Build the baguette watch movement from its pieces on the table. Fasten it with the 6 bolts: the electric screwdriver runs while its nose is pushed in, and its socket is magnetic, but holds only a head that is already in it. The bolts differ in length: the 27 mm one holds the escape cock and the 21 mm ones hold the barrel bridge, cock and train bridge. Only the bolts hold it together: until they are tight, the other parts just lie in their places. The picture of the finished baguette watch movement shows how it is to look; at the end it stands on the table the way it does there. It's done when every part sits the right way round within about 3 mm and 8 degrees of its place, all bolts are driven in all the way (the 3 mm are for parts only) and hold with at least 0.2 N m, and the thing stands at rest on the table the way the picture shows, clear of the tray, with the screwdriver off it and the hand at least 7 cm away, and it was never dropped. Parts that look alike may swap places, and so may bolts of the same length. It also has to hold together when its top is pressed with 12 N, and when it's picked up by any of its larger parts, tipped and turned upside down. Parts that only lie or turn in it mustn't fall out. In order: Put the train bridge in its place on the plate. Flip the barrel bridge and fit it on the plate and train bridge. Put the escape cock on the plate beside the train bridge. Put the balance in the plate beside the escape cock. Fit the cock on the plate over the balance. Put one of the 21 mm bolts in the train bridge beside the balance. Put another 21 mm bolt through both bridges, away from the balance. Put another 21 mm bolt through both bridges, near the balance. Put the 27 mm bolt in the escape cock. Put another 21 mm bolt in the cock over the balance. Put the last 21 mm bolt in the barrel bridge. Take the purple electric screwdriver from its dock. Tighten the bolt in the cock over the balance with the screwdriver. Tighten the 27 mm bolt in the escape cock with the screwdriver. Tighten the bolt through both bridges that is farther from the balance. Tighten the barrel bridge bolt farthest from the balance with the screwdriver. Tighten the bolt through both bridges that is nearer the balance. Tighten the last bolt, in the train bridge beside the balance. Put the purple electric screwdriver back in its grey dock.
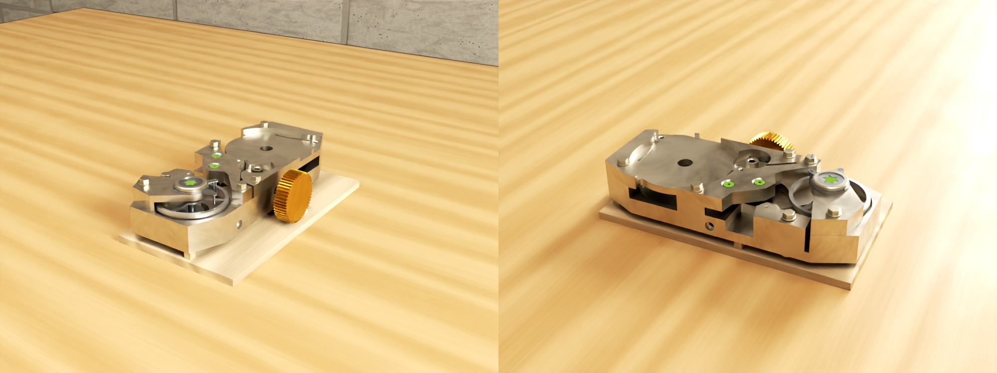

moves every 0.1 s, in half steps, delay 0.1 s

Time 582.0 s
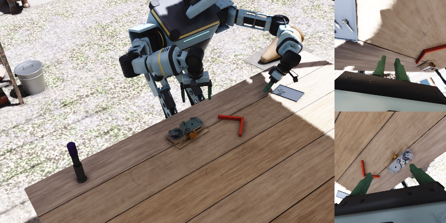C538 R512757594500600500400500493104e442722619 L609806670443582498457468415025e636752748

L568506539530482510500e499494498
L569504537531484508500
L569502535531484508500
L565508536531484508500
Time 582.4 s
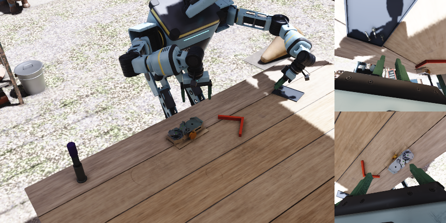C538 R512757594500600500400500493104e441721619 L624806678437577509471486405029e635751746

L561512535529486506500
L539528523520492503500
L518540509508496500503
L506536502
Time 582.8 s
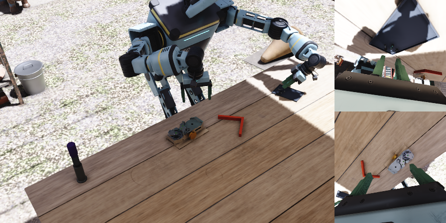C538 R512757594500600500400500493104e441721619 L633812683433573515479500402032e633755741

L502522499501500498495
L500510500
L500502500500500500500
hold
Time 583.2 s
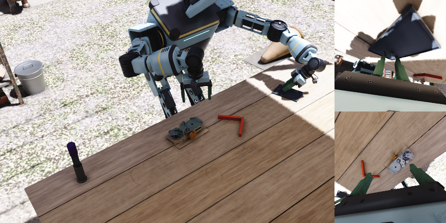C538 R512757594500600500400500493104e441721619 L634815683433573515479500402027e632756740

hold
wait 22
L500502500500500500492
L500506500
L500510500500498500495
